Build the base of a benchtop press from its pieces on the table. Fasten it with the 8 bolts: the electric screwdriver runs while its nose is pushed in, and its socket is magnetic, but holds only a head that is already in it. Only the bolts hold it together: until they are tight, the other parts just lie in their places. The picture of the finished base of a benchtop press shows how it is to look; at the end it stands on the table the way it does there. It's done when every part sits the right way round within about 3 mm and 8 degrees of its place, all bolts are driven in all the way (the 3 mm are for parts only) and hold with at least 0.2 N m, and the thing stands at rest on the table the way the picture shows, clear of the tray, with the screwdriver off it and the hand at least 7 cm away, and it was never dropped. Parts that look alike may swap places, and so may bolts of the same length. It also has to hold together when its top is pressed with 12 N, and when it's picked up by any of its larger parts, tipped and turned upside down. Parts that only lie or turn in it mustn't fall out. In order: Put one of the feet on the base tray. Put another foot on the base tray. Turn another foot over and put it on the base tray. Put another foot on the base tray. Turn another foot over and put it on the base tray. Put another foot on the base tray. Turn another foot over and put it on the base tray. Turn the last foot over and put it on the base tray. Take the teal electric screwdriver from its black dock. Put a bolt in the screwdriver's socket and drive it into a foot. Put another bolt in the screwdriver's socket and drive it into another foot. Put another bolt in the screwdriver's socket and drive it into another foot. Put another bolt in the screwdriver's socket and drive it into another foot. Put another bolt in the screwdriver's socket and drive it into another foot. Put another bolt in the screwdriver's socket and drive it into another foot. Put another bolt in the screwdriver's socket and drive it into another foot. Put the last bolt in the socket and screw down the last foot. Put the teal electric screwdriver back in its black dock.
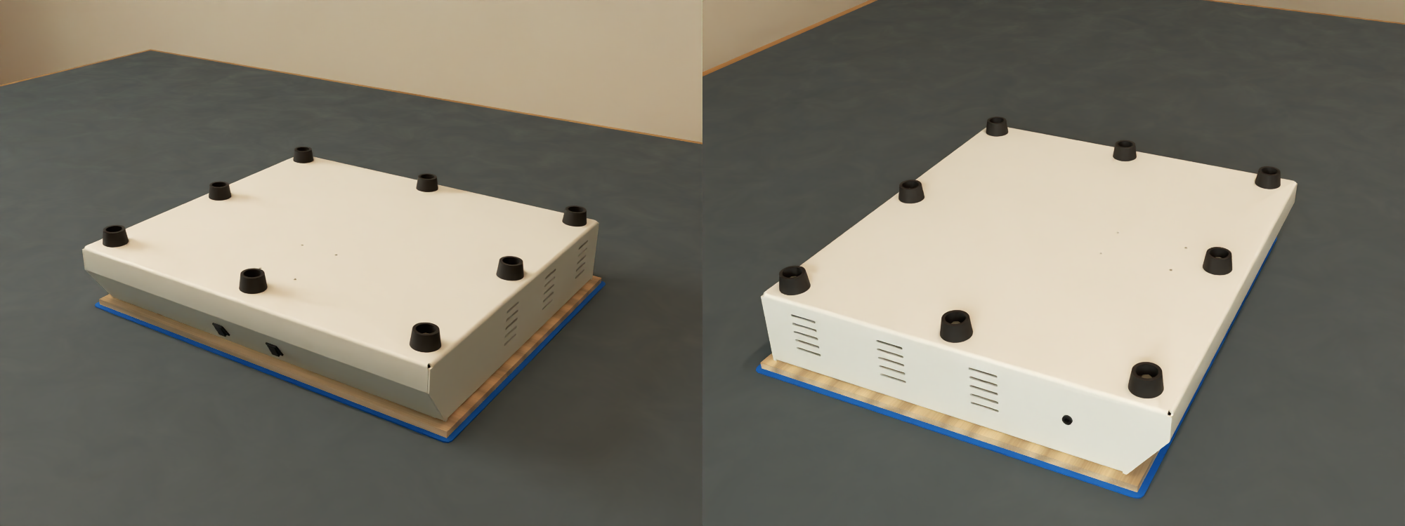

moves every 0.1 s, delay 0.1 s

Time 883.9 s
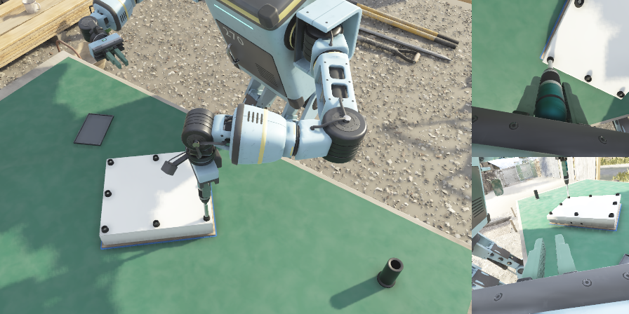C549 R404718541564516425424500435016e419693638 L480714408499600500464499593031e557665408

L500500500
L502500502
hold
hold
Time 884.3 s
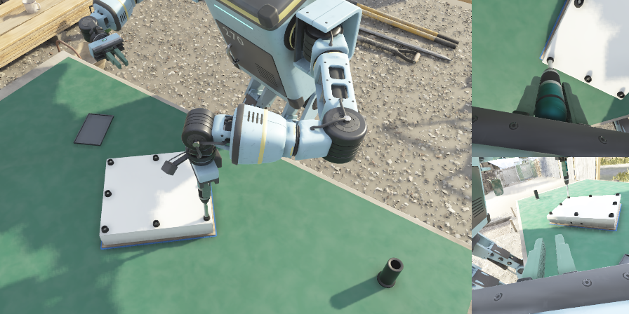C549 R404718541564516425424500435016e419693638 L480715408499600500464499593031e558665408

L500499499
hold
hold
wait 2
Le496535503
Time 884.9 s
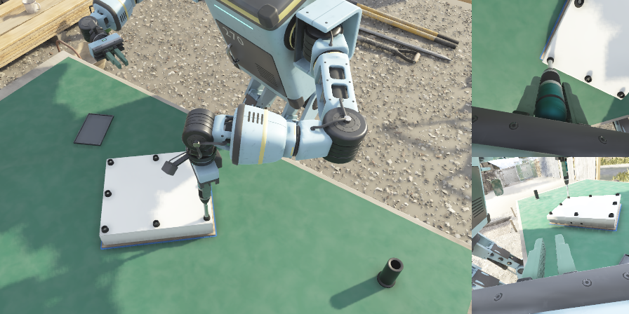C549 R404718541564516425424500435016e419693638 L480715408499600500464499593031e558665408

L499499500
hold
L500501500
L500501500
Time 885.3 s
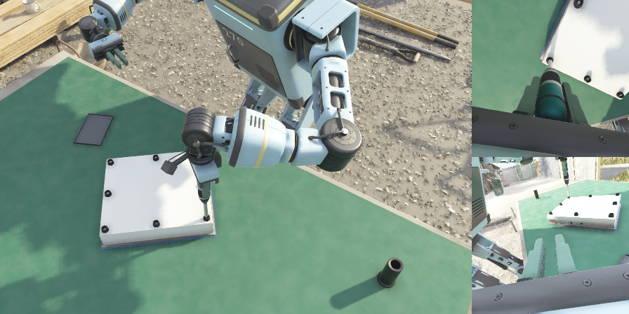C549 R404718541564516425424499435016e419693639 L480714408499600500464499593031e557674408

L501501500
hold
L502500500
L501500500
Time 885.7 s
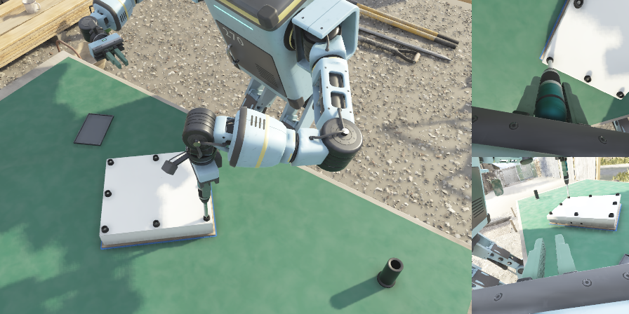C549 R404718541564516425424500435016e419693639 L480714408498600500464499593031e557674408

L500500500
hold
hold
hold
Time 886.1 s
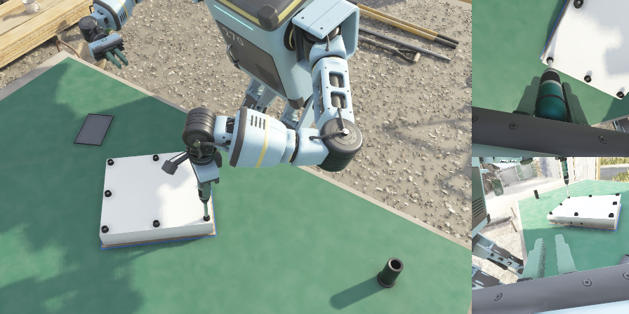C549 R404718541564516425424500435016e419693639 L480714408498600500464499593031e557674408

hold
Le496515503
hold
hold
L500499500
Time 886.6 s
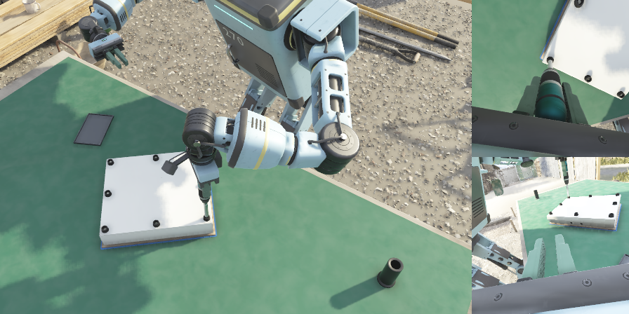C549 R404718541564516425424500435016e419693638 L480714408499600500464499593031e556678409

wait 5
L499499499
L498499499
L498500499
hold
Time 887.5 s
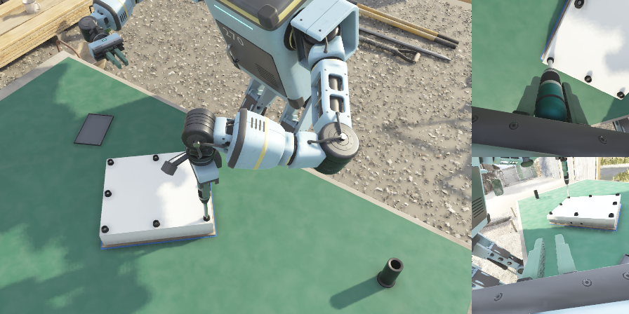C549 R404718541564516425424499435016e419693638 L480714407499600500464499593031e556678409

L501500501
L501501502
L501500502
L500499500
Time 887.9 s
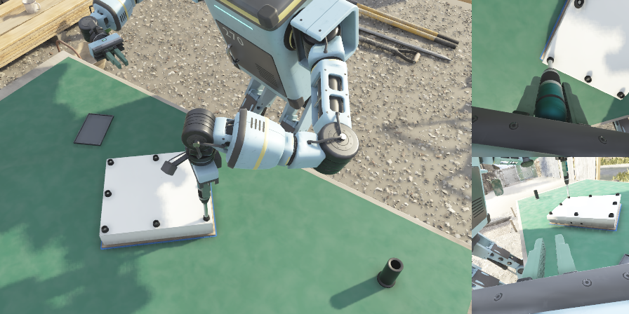C549 R404718541564516425424500435016e419693638 L480715408499600500464499593031e556678409

L500499498
L501500498
L501501498
L500501500
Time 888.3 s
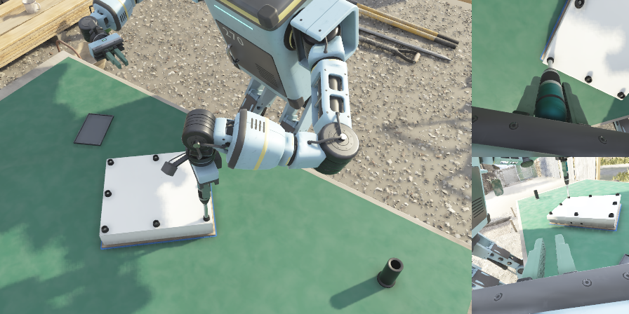C549 R404718541564516425424500435016e419693638 L480715407499600500464499593031e556678409

L499500501
L498500501
L498500501
L499500501
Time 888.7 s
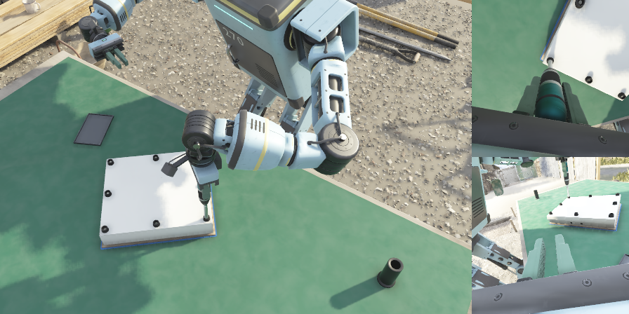C549 R404718541564516425424500435016e419693638 L480716407499600500464499593031e556678409

L501500500
L502500500
L501500500
hold
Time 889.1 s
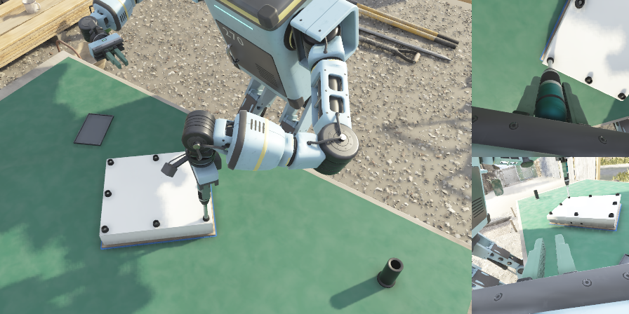C549 R404718541564516425424500435016e419693638 L480716407498600500464500593031e556678409

hold
Le494524506
L500500499
L500502497
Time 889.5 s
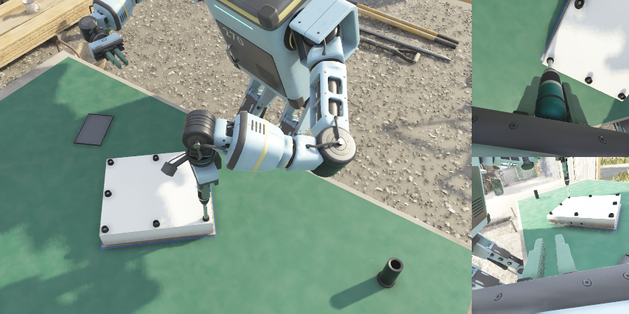C549 R404718541564516425424500435016e419693638 L480716407498600500464499593031e554684411

hold
L500501500
L500501502
L499500502
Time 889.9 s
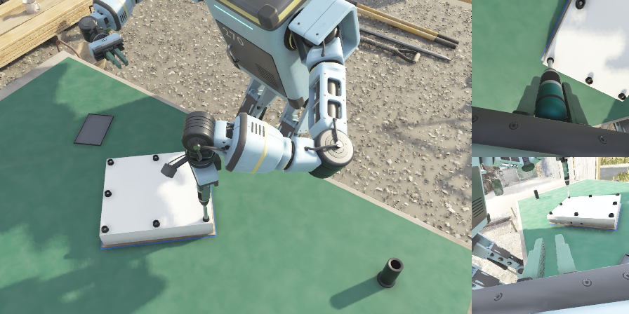C549 R404718541564516425424500435016e419693638 L480716407499600500464500593031e554684411

hold
L501500500
hold
L503500500
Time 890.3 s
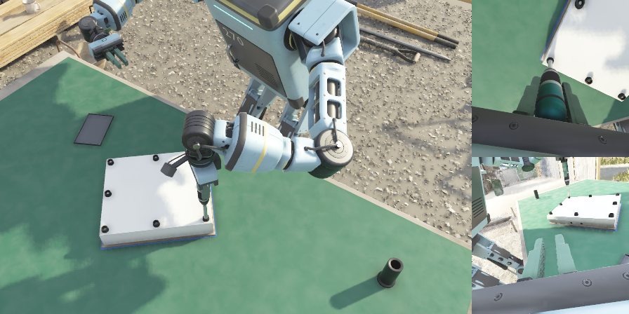C549 R404718541564516425424500435016e419693638 L480716407498600500464499593031e554684411

hold
L500500499
L498500499
L498500498
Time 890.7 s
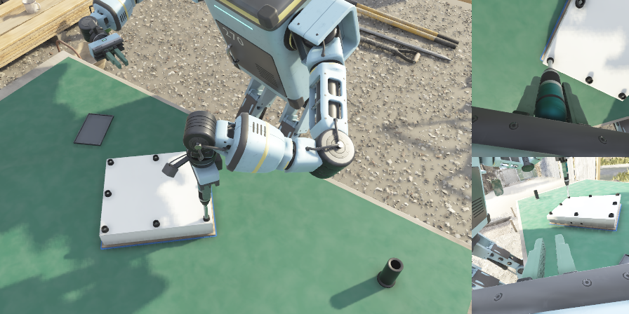C549 R404718541564516425424499435016e419693638 L480716407499600501464499593031e554684411

hold
L500500500
hold
hold
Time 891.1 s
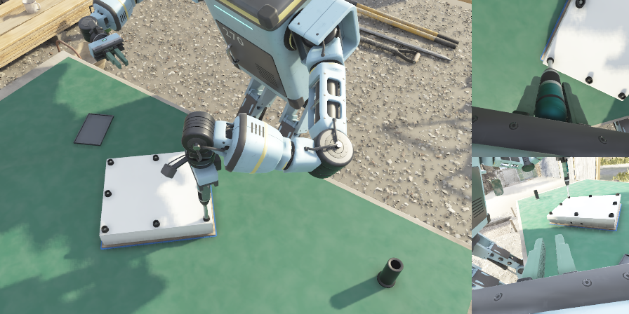C549 R404718541564516425424499435016e419693638 L480716407499600500464499593031e554684411

L500500500
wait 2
Le495518507
hold
L500502500
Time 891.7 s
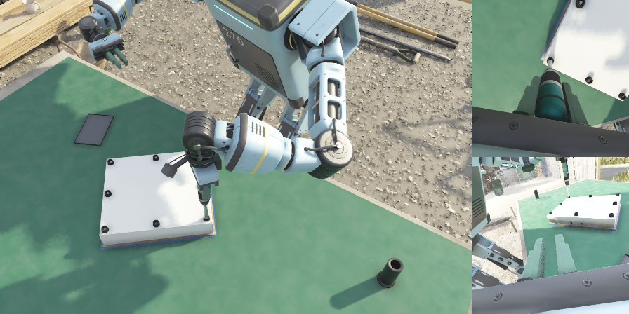C549 R404718541564516425424499435016e419693638 L480716407499600500464499593030e553689413

L500504500
hold
hold
hold
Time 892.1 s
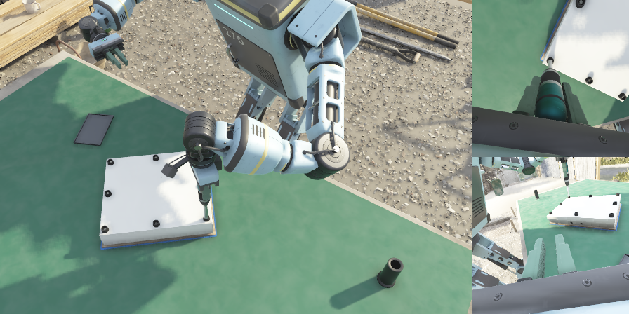C549 R404718541564516425424499435016e419693638 L480716407499600500464499593031e553689413

hold
hold
L500503500
L500504500
L500505500
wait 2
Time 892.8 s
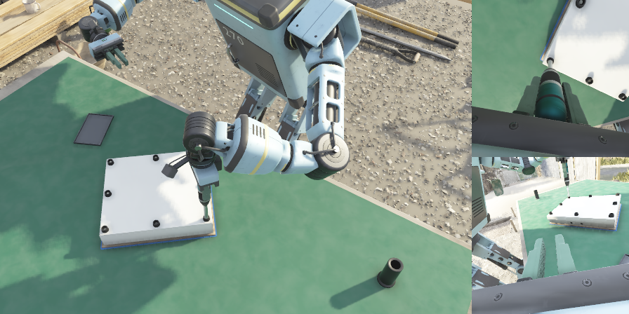C549 R404718541564516425424499435016e419693638 L480717407498600500464499593031e553689413

L500505500
hold
hold
hold
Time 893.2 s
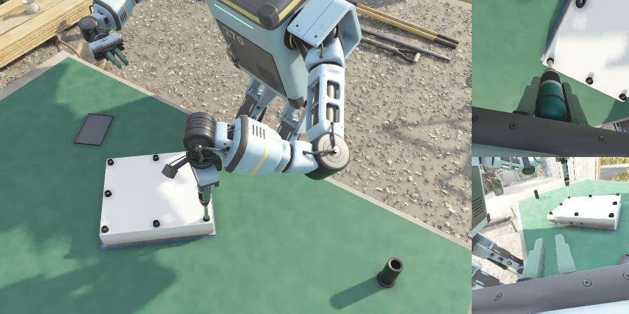C549 R404718541564516425424499435016e419693638 L480717407498600500464499593031e553689413

hold
L500505500
hold
hold
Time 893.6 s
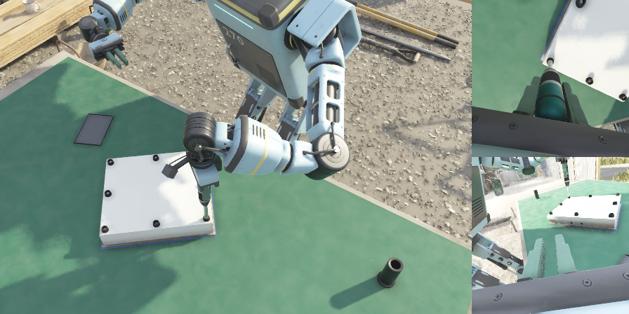C549 R404718541564516425424499435016e419693638 L480717407498600500464499593031e553689413

hold
L500505499
hold
L500505500
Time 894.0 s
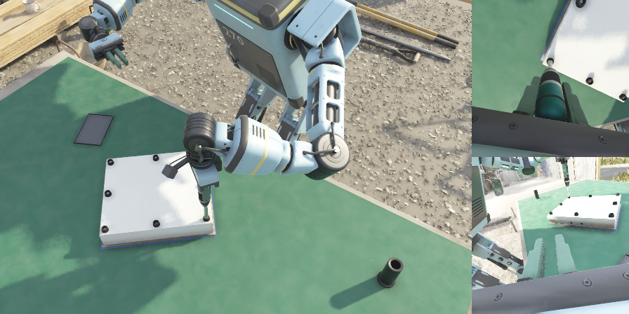C549 R404718541564516425424499435016e419693638 L480717407498600501464499593031e553689413

hold
hold
hold
L500505500
